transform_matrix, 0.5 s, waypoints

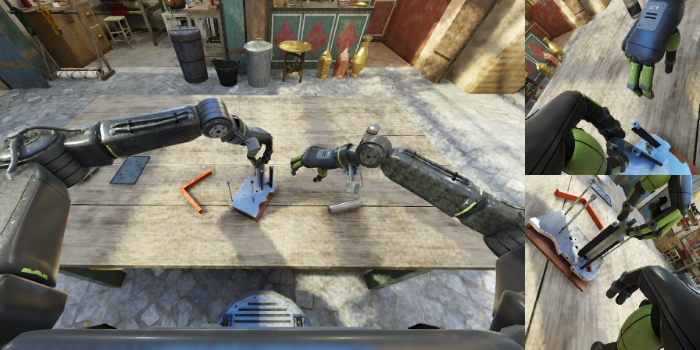R 500 -143 92, 24 10 -97, 36 91 19, 58, tips 15 10 124, 24 83 126, 6 83 125, -10 40 66, -21 39 60. L 505 2 154, 0 -7 -100, -68 73 -5, 17, tips 15 -26 124, 24 -56 126, 8 -59 126, -10 -43 56, -21 -42 51. Base. Head 0 50. Camera 101 -1 568, 64 0 -77, 0 -100 0
right matrix: -0.902 0.358 0.241 0.500 0.391 0.915 0.102 -0.143 -0.184 0.186 -0.965 0.092; gripper: 0.058; thumb: 0.015 0.010 0.124; index: 0.024 0.083 0.126; middle: 0.006 0.083 0.125; ring: -0.010 0.040 0.066; little: -0.021 0.039 0.060
left matrix: -0.730 -0.684 0.003 0.505 -0.682 0.728 -0.068 0.002 0.045 -0.052 -0.998 0.154; gripper: 0.017; thumb: 0.015 -0.026 0.124; index: 0.024 -0.056 0.126; middle: 0.008 -0.059 0.126; ring: -0.010 -0.043 0.056; little: -0.021 -0.042 0.051
base: 0.000 0.000 0.000
head: 0.001 0.872

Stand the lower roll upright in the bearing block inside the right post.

right thumb: 0.016 0.009 0.125; middle: 0.006 0.084 0.126; ring: -0.010 0.040 0.065; little: -0.021 0.039 0.059
left matrix: -0.729 -0.684 -0.008 0.505 -0.682 0.728 -0.076 0.001 0.058 -0.050 -0.997 0.156; gripper: 0.001; thumb: 0.017 -0.051 0.116; index: 0.022 -0.045 0.122; middle: 0.005 -0.043 0.118; little: -0.021 -0.041 0.052
